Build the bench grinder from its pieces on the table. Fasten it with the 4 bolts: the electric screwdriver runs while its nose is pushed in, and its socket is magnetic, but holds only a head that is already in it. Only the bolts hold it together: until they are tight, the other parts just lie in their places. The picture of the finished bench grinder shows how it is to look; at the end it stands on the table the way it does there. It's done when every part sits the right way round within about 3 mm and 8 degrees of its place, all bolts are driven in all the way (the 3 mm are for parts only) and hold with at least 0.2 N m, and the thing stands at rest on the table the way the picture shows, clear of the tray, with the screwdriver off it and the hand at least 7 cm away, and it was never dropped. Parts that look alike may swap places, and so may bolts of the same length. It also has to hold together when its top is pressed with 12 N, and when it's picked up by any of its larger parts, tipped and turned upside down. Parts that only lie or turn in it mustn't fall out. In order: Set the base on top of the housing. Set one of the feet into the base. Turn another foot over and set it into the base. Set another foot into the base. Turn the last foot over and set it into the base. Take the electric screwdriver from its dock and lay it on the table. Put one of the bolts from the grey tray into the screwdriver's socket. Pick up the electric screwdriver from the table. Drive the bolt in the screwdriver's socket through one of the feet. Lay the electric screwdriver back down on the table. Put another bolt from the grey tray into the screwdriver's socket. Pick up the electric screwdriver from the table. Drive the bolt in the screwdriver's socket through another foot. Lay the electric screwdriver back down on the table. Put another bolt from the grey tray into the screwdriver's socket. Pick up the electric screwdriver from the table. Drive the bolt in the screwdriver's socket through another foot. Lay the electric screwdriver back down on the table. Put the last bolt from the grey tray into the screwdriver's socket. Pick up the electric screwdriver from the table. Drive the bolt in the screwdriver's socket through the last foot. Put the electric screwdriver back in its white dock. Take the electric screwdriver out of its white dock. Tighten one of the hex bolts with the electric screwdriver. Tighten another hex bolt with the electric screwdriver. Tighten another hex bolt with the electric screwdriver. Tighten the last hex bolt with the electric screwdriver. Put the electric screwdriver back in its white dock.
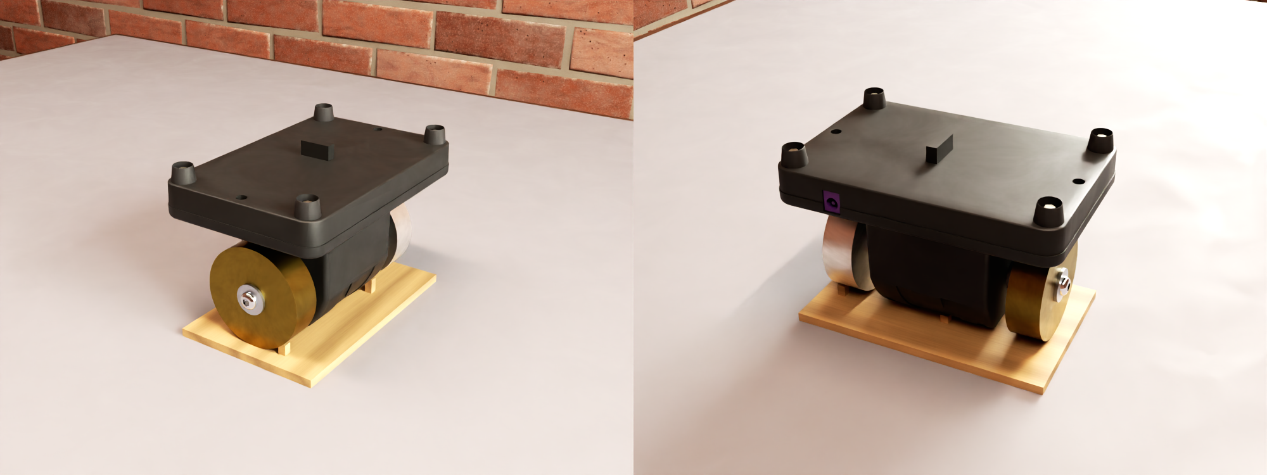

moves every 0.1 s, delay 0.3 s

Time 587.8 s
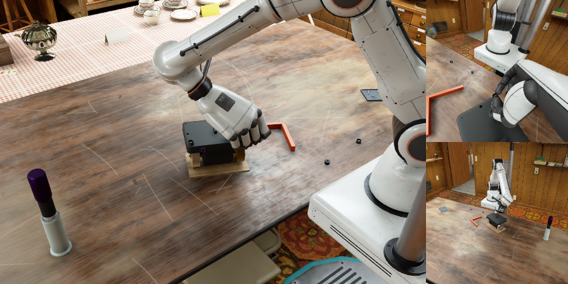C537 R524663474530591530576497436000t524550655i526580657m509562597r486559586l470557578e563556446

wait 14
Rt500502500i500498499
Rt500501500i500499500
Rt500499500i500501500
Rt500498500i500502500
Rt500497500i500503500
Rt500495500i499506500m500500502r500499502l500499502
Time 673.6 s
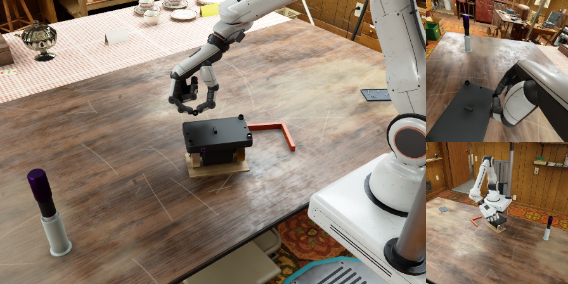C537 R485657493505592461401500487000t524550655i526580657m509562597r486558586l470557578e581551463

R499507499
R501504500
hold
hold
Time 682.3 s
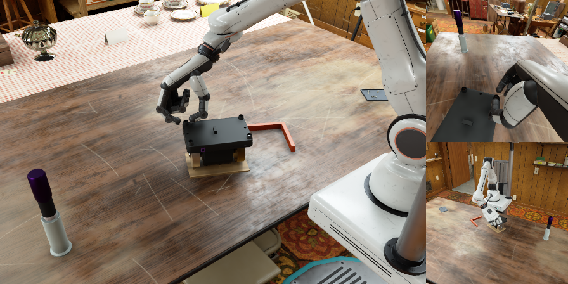C537 R481663490507591458400504492008t524545655i525588657m508561605r486557594l469555584e576554464

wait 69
R501497499
R501494500
R502489500
R502486500
R501485500
R501486499
R501489499
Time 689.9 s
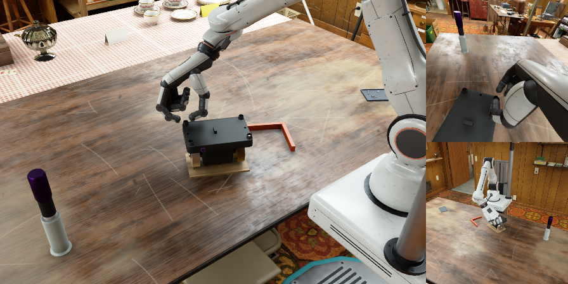C537 R481660490507591458400504492008t524545655i525588657m508561605r486557594l469555584e577553463

R501491500
R501495500
hold
hold
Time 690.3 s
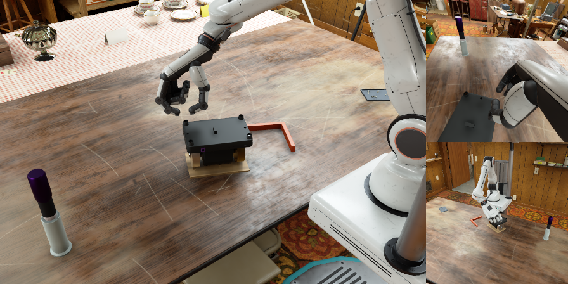C537 R481655490507591458400504492008t524545655i525588657m508561605r486557594l469555584e578552462

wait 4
Rt501498502i499503504m500500503
Rt500486514i498518516m500499519r500498511l501499503
Rt500470521i500539521m498522551r499503541l502496524
Rt500455517i505550513m496567565r494549573l498521559
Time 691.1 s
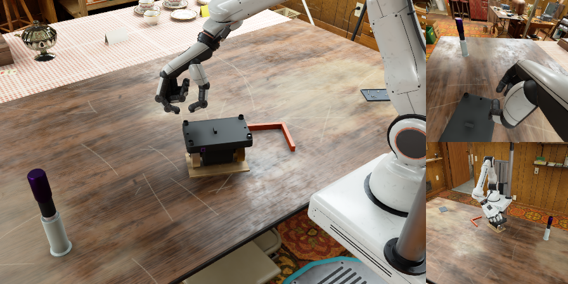C537 R481654490507591458400504492009t524545655i525588657m508561605r486557594l469555584e578552461

Rt499457505i505533503m497582546r495581564l491570562
R501498500t497472499i505517498m500561517r497575530l487585533
Ri502506498m501526501r502543503l494557502
Rm501508499r502520497l500522493
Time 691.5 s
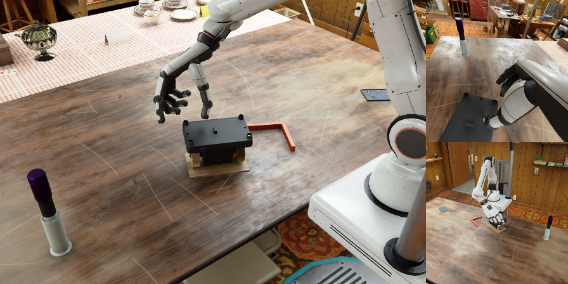C537 R481654490507591458400504492097t524504678i527639679m505606672r482583661l469563635e578552461

Rr501510498l501513494
Rt500499500m500501500
Rl499504498
Rl500501500
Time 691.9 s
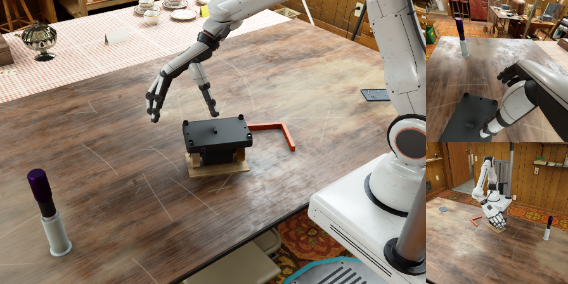C537 R480654490507591458400504492136t521485675i529648677m506649678r483649673l461642648e578552461

Rl500501500
hold
hold
hold
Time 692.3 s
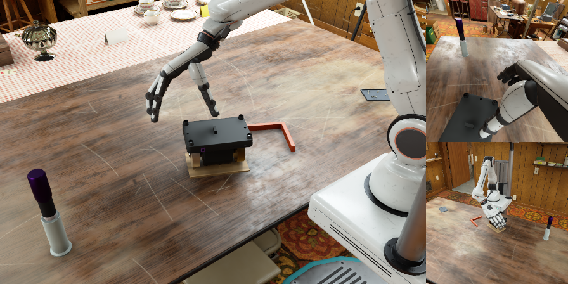C537 R480654490507591458400504492136t521484675i529648677m506649678r482650673l460647646e578552461

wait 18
R501499499499500501500t500503501i500492501m500496500r500496500l500498501
R500498497498501501500t500509501i500486501m500491500r500491500l500494504
R498498494496502502500t500511501i500485501m500488500r500488500l500492504
R495496490493504503500t500511500i500487500m500488500r500488500
R493496486490506504500t500512500i500487500m500488500r500488500l500493503
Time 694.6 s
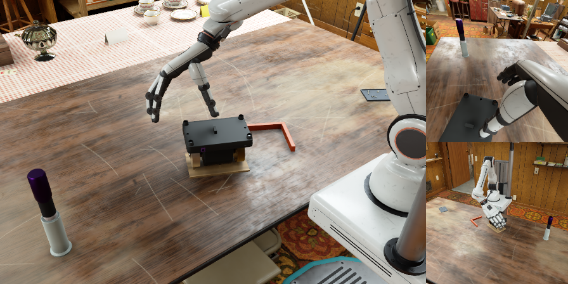C537 R480654489506590457400503492132t521488676i529639678m506645678r483645673l460645647e578552462

R491495482487507506500t500513500i500488500m500488500r500488500l500494503
R489494478485508507500t500513500i500488500m500488500r500488500l500491502
R488494477484509506500t500512500i500495500m500488500r500488500l500488501
R487493476484509506500t500511500i500495500m500488500r500489500l500492501
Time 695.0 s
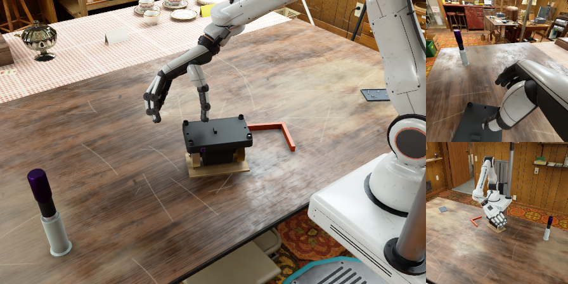C537 R477653484499585447400498498103t521502677i529623678m506630678r483630672l461632653e578552462

R486492474485509506500t500503500m500499500l500493500
R484492472484509506500t501514499i500489499m500498499l500496500
R484492473484508506500t502527496i500484498m500494499
R485492474484509505500t502534494i500482498m500489499
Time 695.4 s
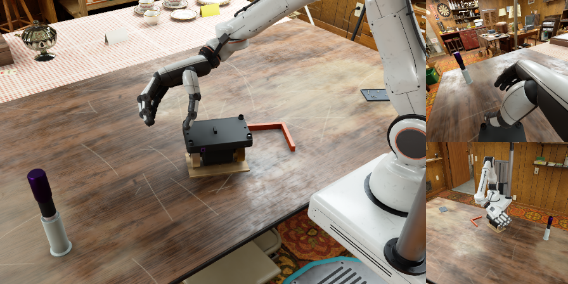C537 R470649473483569430401490513076t521517677i529614678m506615678r483615672l461620655e578552461

R485492475485510505500t499490501i501508501m500499501
R486493477485510504500
R486495478485511504500i500513501
R487496480485511504500
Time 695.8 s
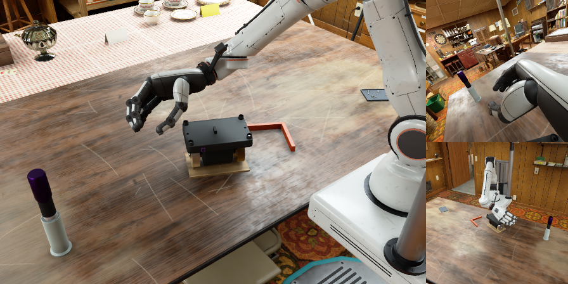C537 R461645460469550419405487529034t523546672i529596676m506608677r483613673l461616655e575553459

R488498482485512503500
R488499484486512502500
R490501486487513501500
R491503488488513501500
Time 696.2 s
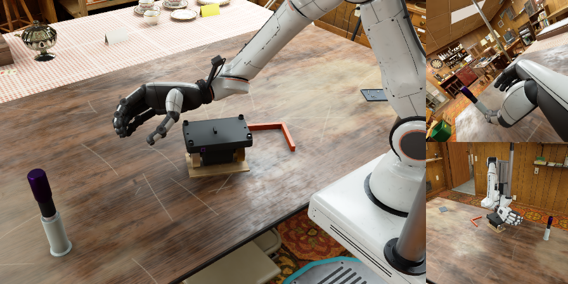C537 R452642451450527417413491549070t521521676i530612678m506612678r483613673l461616655e571553455

R492505489489512501500
R490507486491510501500
R485507481493507501500
R480506475495503501500
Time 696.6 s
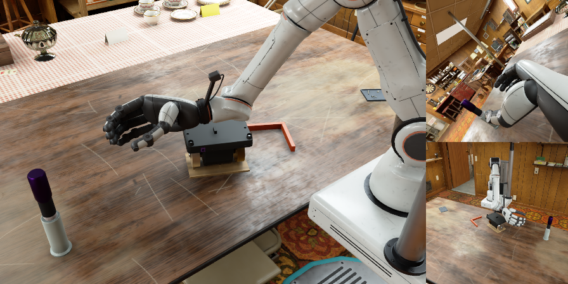C537 R447642446437513424423499564070t521521676i530612678m506612678r483613673l461616655e568554451

R475504470497499502500
R473503467499497503500
R472502465499496503500
R473500465499496503500
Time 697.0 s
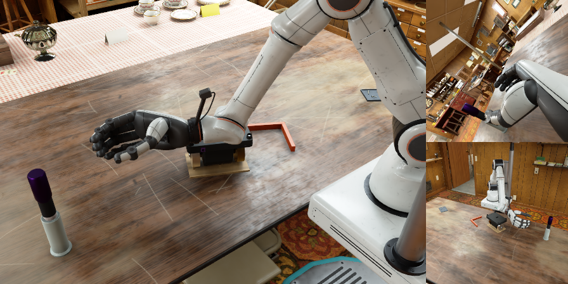C537 R437645436431504428428504569070t521521676i530612678m506612678r483613673l461616655e559559445

R475500467500497502500
R477499470500498502500
R481498475
R486498482
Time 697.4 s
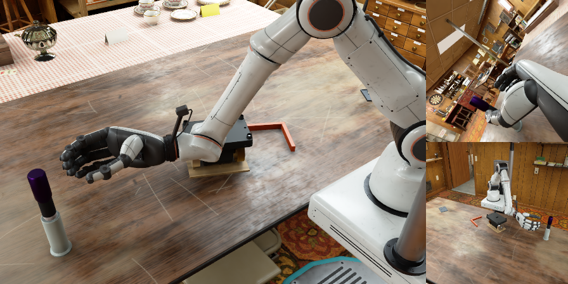C537 R426646422435501424424501565070t521521676i530612678m506612678r483613673l461616655e552564441

R492498488
R496498492
R498498497
hold
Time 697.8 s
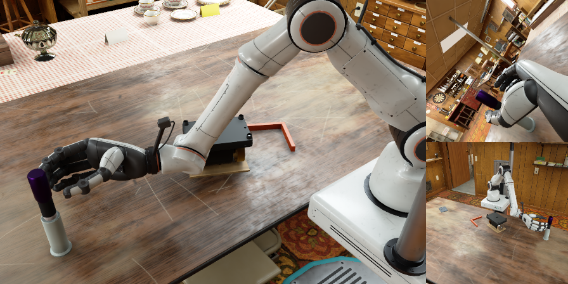C537 R418646412436499423423501564070t521521676i530612678m506612678r483613673l461616655e547568436

hold
hold
hold
hold
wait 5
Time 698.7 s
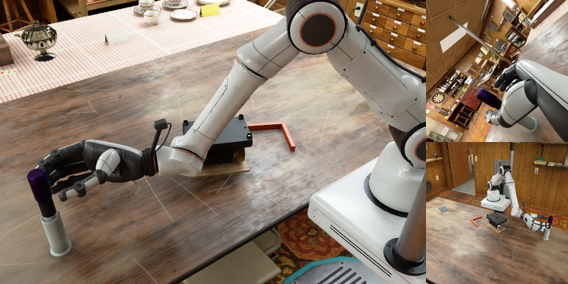C537 R417646411436500423423500564070t521521676i530612678m506612678r483613673l461616655e546569435

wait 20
R501499499
R499498497
R496498494
R494498491
R493498490
R494498492
R497499495
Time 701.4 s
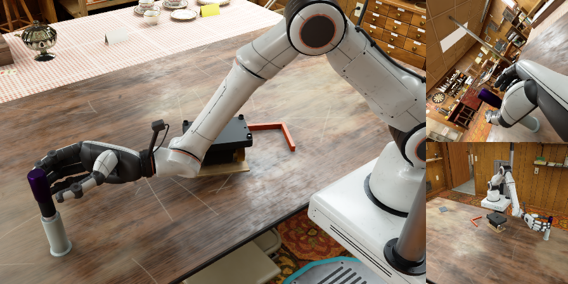C537 R415646409436500423423501564070t521521676i530612678m506612678r483613673l461616655e546569434

hold
hold
hold
Rt500504500i500497500m500497500r500497500l500497500
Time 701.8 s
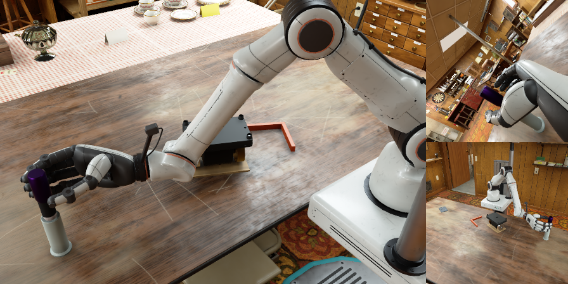C537 R413646406436500423423500564070t521521676i530612678m506612678r483613673l461616655e545570432

Rt500506500i500495500m500495500r500495500l500495500
Rm500495500r500495500l500495500
Rt500504500i500496500m500495500r500495500l500495500
Rt500503500i500496500m500495500r500495500l500495500
Rt500503500i500496500m500495500r500495500l500495500
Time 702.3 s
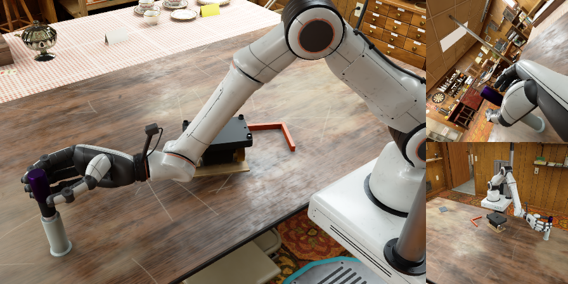C537 R413646406436500423423501564060t521526676i530608678m506608678r483609673l461611655e545570432

Rt500503500i500496500m500495500r500495500l500495500
Rt500503500i500496500m500495500r500495500l500495500
Rt500504500i500496500m500495500r500495500l500495500
Rt500504500i500496500m500495500r500495500l500495500
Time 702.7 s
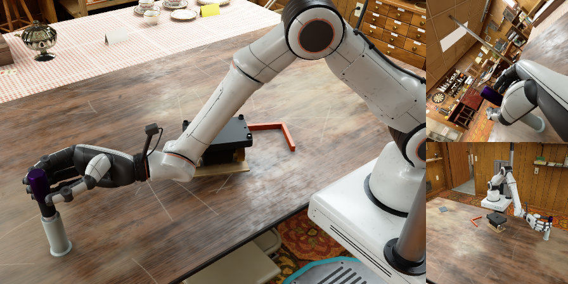C537 R413646406436500423423501564051t521529676i529603678m506601678r483602673l461605655e545570432

Rt500504500i500496500m500495500r500495500l500495500
Rt500504500i500496500m500495500r500495500l500495500
Rt500504500i500496500m500495500r500495500l500495500
Rt500504500i500496500m500495500r500495500l500495500
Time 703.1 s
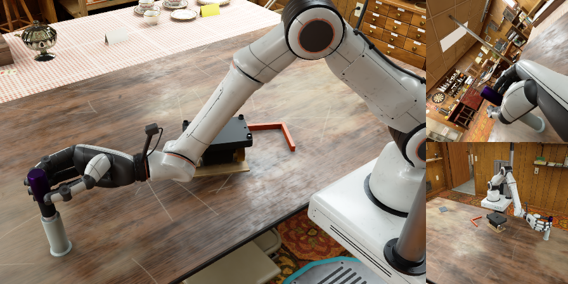C537 R413646406436500423423500564041t522534676i529597678m506595678r483596673l461598655e545570432

Rt500504500i500496500m499500500r500495500l500495500
Rt499500500i500496500r500495500l500495500
Ri500496500r499500500l500495500
Rt500503499i501500500m500498499r500499500l500499500
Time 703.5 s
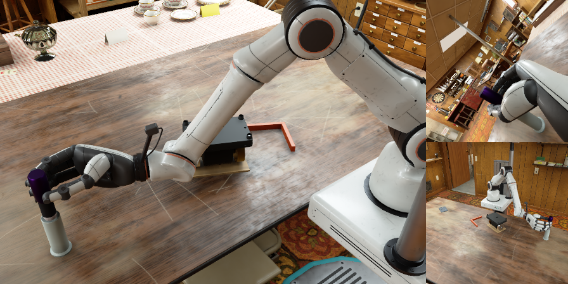C537 R413646406436500423423500564033t522538677i529592678m506591679r483590673l461591655e545570432

Rt501518496i500495498m501495498r500498499
Rt503530491i499488496m501491497r500496499
R501498500t503536488i499483494m501489496r500494498
R501495500i499482494
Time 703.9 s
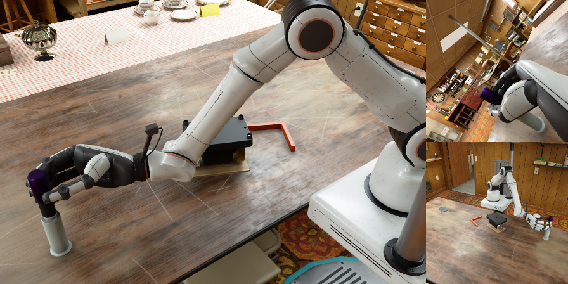C537 R413646406436500423423500564030t522539676i530591678m505591678r482589673l461588655e545570432

R501492500t503533489
R502489500r501494498
R502489500i500481494m500489496
Rt502532489
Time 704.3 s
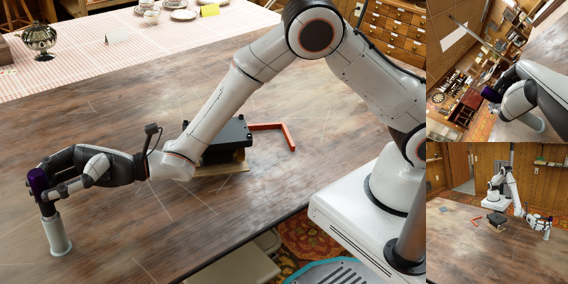C537 R413645406436500423423500564028t522542676i529591678m506591678r482589673l461589655e545570432

hold
R501498500t501533489
hold
hold
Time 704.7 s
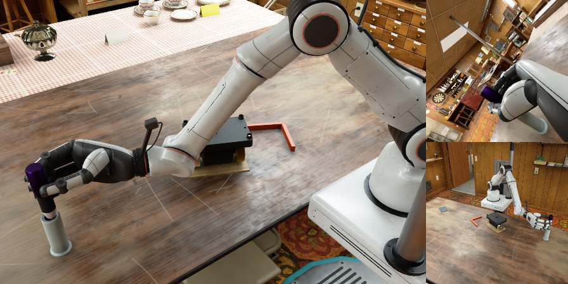C537 R413642406436500423423500564028t523542676i530591678m505591678r482588673l461589655e547568432

hold
hold
hold
hold
hold
hold
Rt500533489
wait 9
Rt500532489
hold
hold
hold
hold
hold
Rt499532489
hold
hold
hold
hold
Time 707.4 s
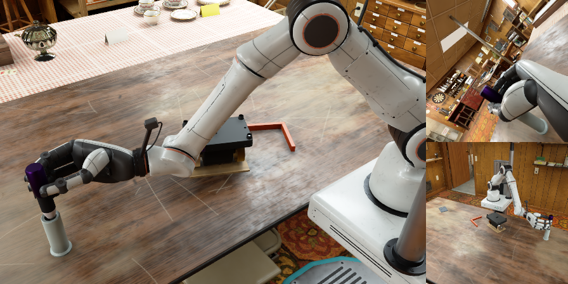C537 R413642406436500423423500564028t522542676i530591678m505591678r482588673l461589655e547568432

hold
hold
hold
hold
hold
hold
Rr501494498
hold
hold
hold
Rr501495498
hold
hold
hold
hold
Rt499532489
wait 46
Ri499481494
Rm501489496
hold
hold
hold
hold
hold
hold
hold
Rt498531490
hold
hold
Rt499532489
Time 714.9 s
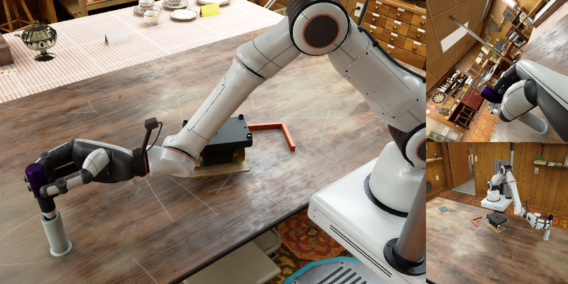C537 R413642406436500423423500564028t522542676i529591678m506591678r483588672l461589655e547568432

hold
Rt500533489
hold
hold
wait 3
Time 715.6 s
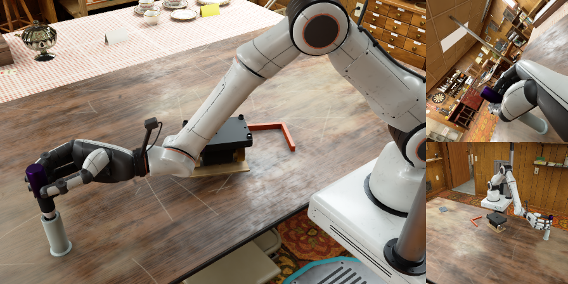C537 R413642406436500423423501564028t521541676i529590678m506590678r483588672l461589655e547568432

hold
hold
hold
hold
hold
Rt501533489
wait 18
Rt502533489
hold
Rr500495499
Rr500496499
hold
Rr501495498
hold
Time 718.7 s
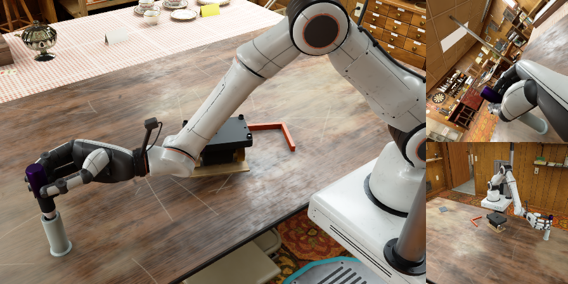C537 R413642406436500423423501564028t522541676i529590678m506590678r483588673l461589655e547568432

hold
Rt501533489
hold
hold
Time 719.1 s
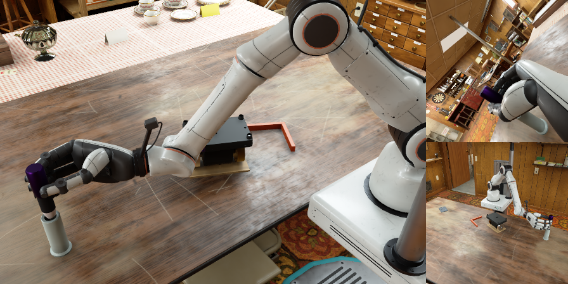C537 R413642406436500423423500564028t522541676i529590678m506590678r483588672l461589655e547568432

hold
hold
Rr500496499
hold
hold
Rr501495498
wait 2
Rr500496499
